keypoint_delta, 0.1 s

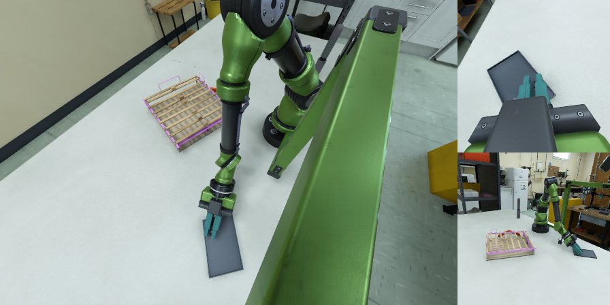R -53 503 9, -23 57 -79, -96 0 28, 11. Camera 528, 0 88 47, 100 0 0

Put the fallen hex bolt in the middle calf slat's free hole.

R500502500500501501500501501
